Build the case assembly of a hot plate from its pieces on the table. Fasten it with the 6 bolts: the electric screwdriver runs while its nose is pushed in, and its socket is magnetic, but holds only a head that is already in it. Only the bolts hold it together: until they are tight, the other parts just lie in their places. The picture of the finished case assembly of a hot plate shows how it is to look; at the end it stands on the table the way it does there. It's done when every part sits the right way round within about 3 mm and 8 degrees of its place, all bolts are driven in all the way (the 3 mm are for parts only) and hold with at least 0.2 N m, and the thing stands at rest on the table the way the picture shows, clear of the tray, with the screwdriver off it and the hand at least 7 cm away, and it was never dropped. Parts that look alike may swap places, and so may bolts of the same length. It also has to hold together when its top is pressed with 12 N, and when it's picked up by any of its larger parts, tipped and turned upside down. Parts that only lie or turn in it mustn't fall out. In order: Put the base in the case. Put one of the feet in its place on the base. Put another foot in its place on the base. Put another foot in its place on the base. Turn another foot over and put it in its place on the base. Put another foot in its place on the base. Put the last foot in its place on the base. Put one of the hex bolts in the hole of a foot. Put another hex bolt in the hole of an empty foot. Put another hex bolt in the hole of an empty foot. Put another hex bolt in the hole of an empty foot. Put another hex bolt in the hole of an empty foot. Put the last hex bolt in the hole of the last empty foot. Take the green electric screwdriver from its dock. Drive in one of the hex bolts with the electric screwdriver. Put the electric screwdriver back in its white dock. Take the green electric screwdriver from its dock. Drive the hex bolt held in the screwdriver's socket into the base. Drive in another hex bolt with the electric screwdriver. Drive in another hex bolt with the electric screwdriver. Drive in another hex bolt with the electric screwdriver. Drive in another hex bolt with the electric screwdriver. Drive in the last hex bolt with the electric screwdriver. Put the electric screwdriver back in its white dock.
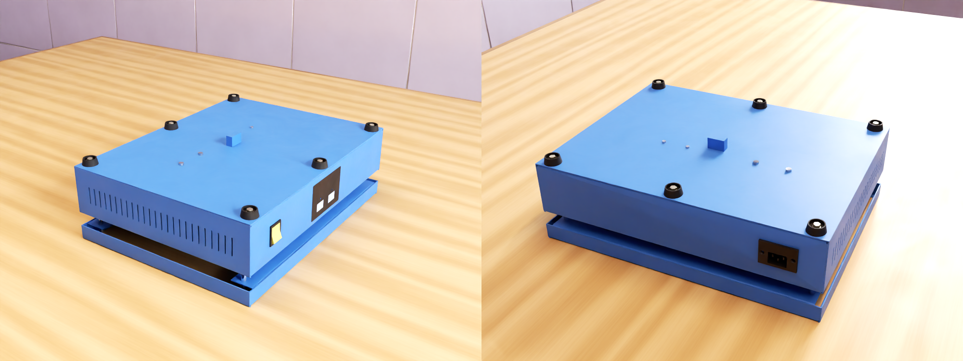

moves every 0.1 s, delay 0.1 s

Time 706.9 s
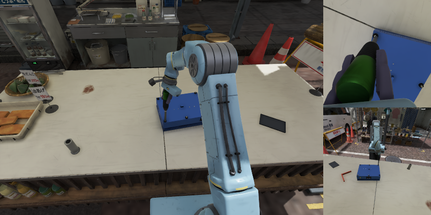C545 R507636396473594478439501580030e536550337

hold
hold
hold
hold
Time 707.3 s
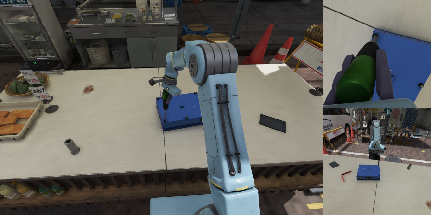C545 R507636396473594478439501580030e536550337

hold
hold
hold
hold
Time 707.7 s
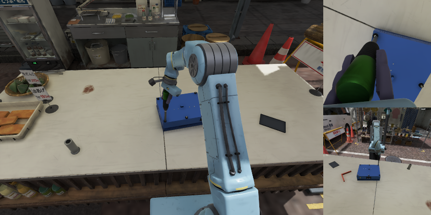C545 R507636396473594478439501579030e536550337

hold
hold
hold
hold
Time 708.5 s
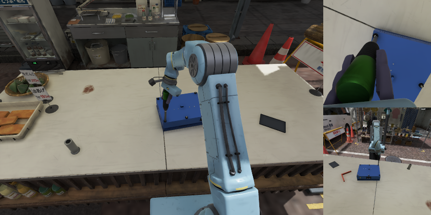C545 R507636396473594478439501580030e536550337

hold
hold
hold
hold
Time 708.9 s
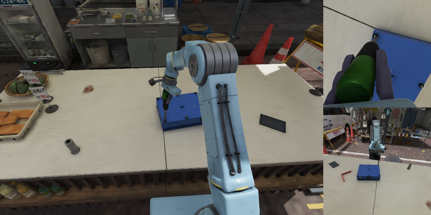C545 R507636396473594478439501580030e536550337

hold
hold
hold
hold
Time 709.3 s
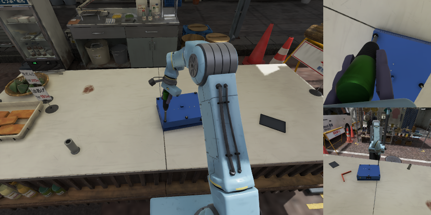C545 R507636396473594478439501580030e536550337

hold
hold
hold
hold
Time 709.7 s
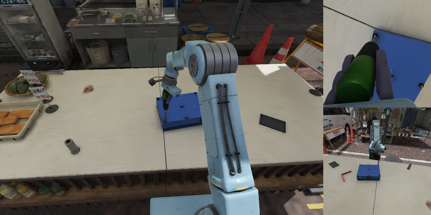C545 R507636396473594478439501580030e536550337

hold
hold
hold
hold
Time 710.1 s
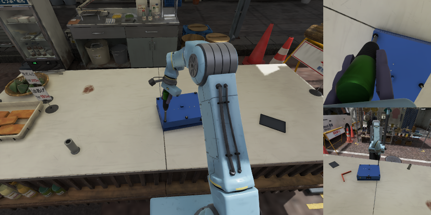C545 R507636396473594478439501580030e536550337

hold
hold
hold
R500499499
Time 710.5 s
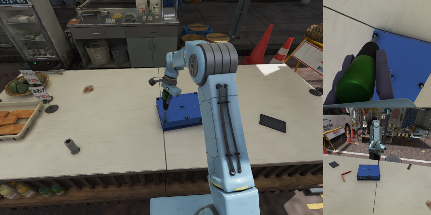C545 R507636396473594478439501580030e536550337

hold
hold
hold
hold
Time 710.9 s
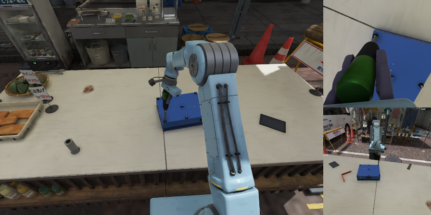C545 R507636396473594478439501580030e536550336

hold
hold
hold
hold
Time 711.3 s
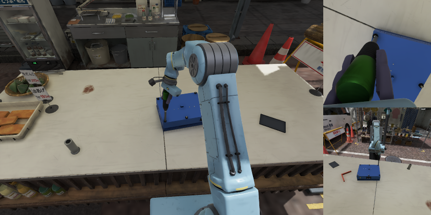C545 R507636396473594478439501580030e536550336

hold
hold
hold
hold
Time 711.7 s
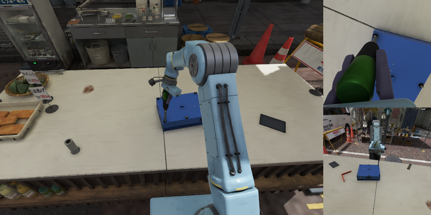C545 R507636396473594478439501580030e536550336

hold
hold
hold
hold
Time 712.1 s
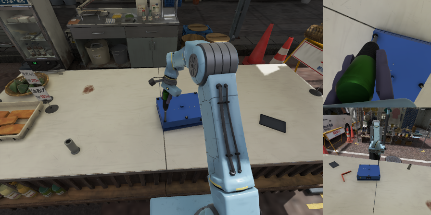C545 R507636396473594478439501580030e537550336

hold
hold
hold
hold
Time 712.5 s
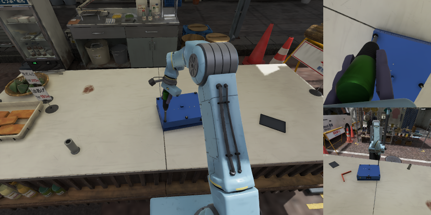C545 R507636396473594478439501580030e536550336

hold
hold
hold
hold
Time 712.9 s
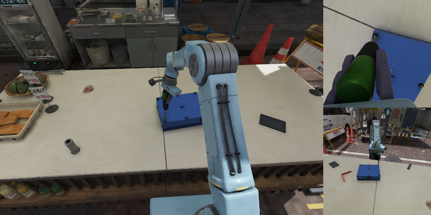C545 R507636396473594478439501580030e537550336

hold
hold
hold
hold
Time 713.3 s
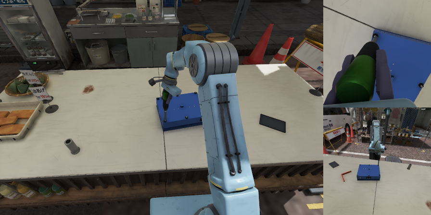C545 R507636396473594478439501580030e537550336

hold
hold
hold
hold
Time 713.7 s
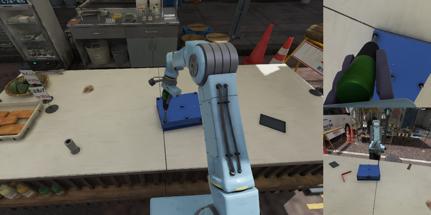C545 R507636396473594478439501580030e536550336

hold
hold
hold
hold
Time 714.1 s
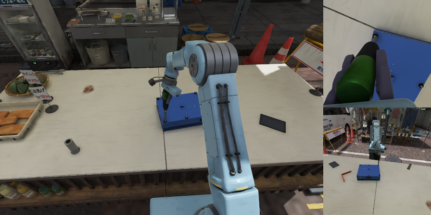C545 R507636396473594478439501580030e537550336

hold
hold
hold
hold
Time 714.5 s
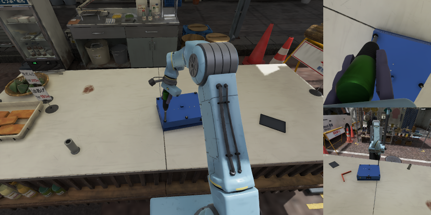C545 R507636396473594478439501580030e537550336

hold
hold
hold
hold
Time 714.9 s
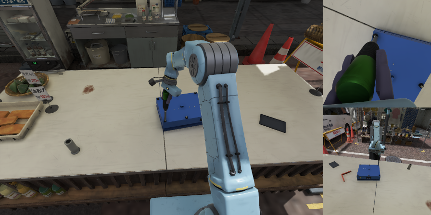C545 R507636396473594478439501580030e537550336

hold
hold
hold
hold
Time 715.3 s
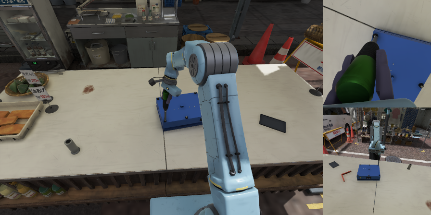C545 R507636396473594478439501580030e537550336

hold
hold
hold
hold
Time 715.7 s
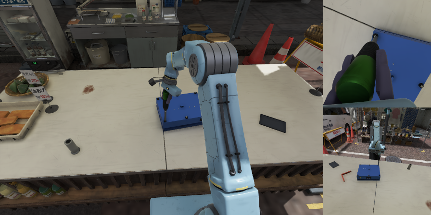C545 R507636396473594478439501580030e536550336

hold
hold
hold
hold
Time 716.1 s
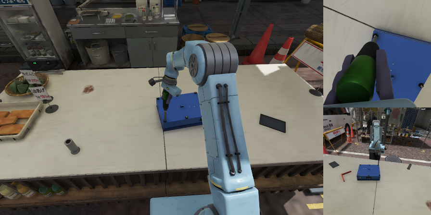C545 R507636396473594478439501579030e536550336

hold
R500497500
R500496500
R500493500
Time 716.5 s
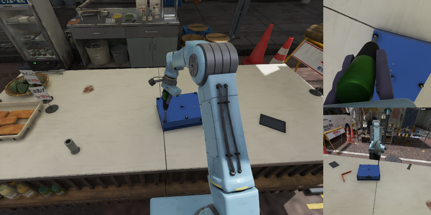C545 R507635396473594478439501580030e536550336

R500492500
R500491500
R500491501
R500493501
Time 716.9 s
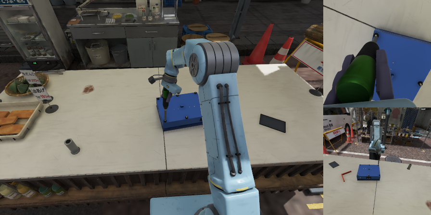C545 R507632396473594478439501580030e536549335

R500496500
R500498500
hold
hold
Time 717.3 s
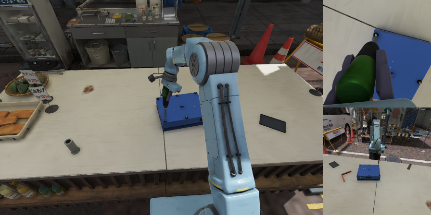C545 R507631396473594478439501580030e536548335

hold
R500499500501500500500
hold
hold
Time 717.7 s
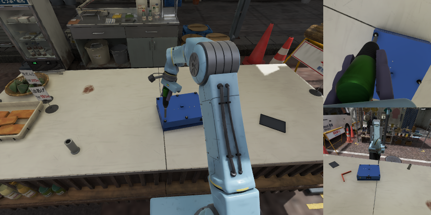C545 R507631396473594479439501580030e537548335

hold
hold
hold
hold
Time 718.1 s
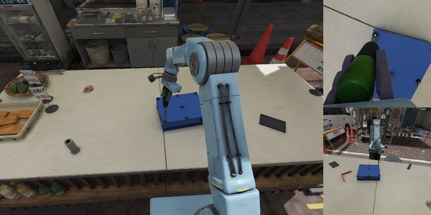C545 R507631396473594479439501580030e537548335

hold
hold
hold
hold
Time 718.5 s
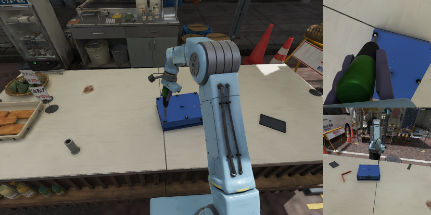C545 R507631396473594479439501580030e537548335

hold
hold
hold
hold
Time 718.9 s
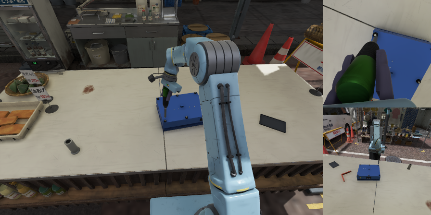C545 R507631396473594479439501580030e537548335

hold
hold
hold
hold
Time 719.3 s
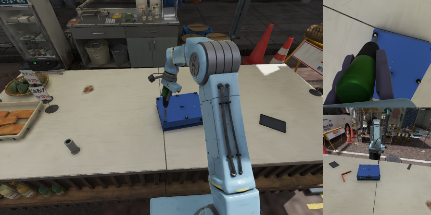C545 R507631396473594479439501580030e537548335

hold
hold
hold
hold
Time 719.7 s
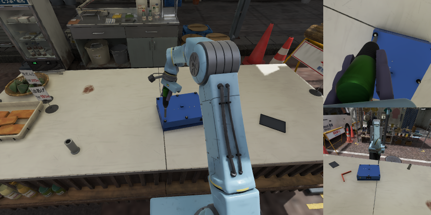C545 R507631396473594479439501580030e537548335

hold
hold
hold
hold
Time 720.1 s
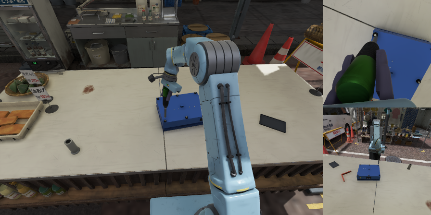C545 R507631396473594479439501580030e537548335

hold
hold
hold
hold
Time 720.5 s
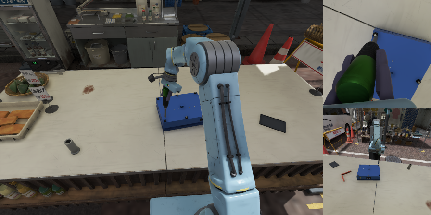C545 R507631396473594479439501580030e537548335

hold
hold
hold
hold
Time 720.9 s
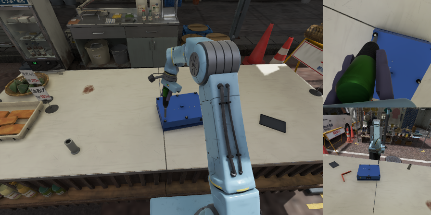C545 R507631396473594479439501580030e537548335

hold
hold
hold
hold
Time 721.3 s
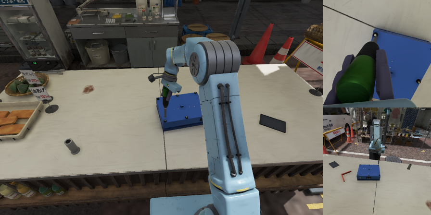C545 R507631396473594479439501580030e537548335

hold
hold
hold
hold
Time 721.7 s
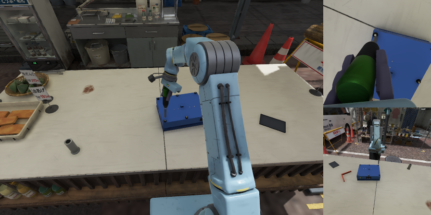C545 R507631396473594479439501580030e537548335

hold
hold
hold
hold
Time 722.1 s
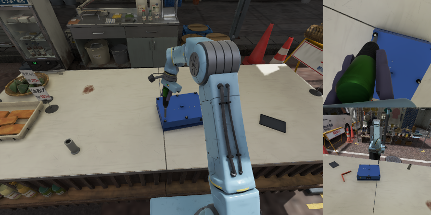C545 R507631396473594479439501580030e537548335

hold
hold
hold
hold
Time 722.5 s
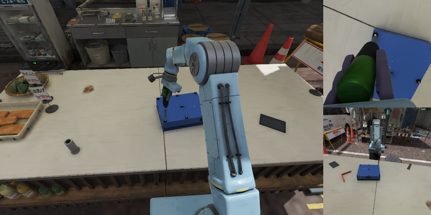C545 R507631396473594479439501580030e537548335

hold
hold
hold
hold
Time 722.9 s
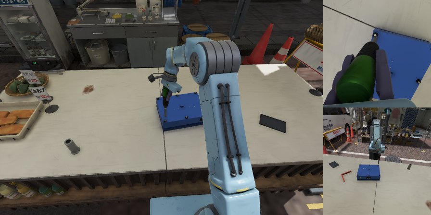C545 R507631396473594479439501580030e537548335

R500498502499502500500
R500497507499506500500
R499497516500513500500
R498498526500522500500
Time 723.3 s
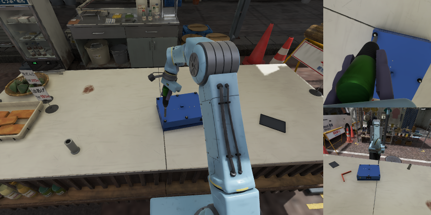C545 R506630399472594480445501583030e536549336

R497499536500531500500
R497500543500537500500
R497500546501540499500
R497500546501541499500
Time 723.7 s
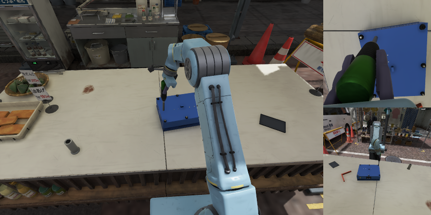C545 R505630415466594495490501599030e532556341

R496500546501541500500
R496500546501541500500
R497502540500535500500
R497504531500527500500
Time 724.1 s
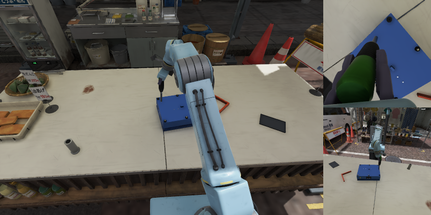C545 R504630434471594516548500588030e525568347

R498505520501518500500
R499505510501509499500
R501503504
hold
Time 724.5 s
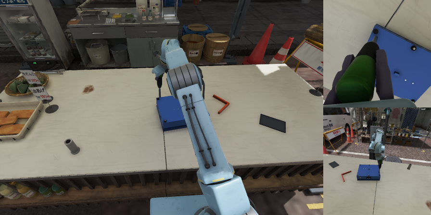C545 R503633442476594523567499575030e523574350

hold
hold
hold
hold
